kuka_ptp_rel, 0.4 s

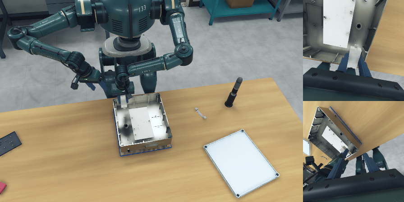R joints 84 68 -86 125 99 -72 83, 363 -192 1018, -1 36 -93, -47 -82 -31, 60. L joints 80 2 -101 91 80 -78 91, 368 -79 902, 0 -2 -100, 1 -100 2, 29. Torso joints 456. Base. Camera 1214 -144 1978, -60 15 -79, 20 98 4

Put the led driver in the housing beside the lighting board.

R: PTP_REL {A1 0.91, A2 3.42, A3 0.53, A4 2.05, A5 -1.84, A6 -6.02, A7 -15.51}
L: PTP_REL {A1 -5.66, A2 -1.95, A3 -3.54, A4 -5.57, A5 -4.61, A6 3.84, A7 -1.46}
L: GRIP(0.0)
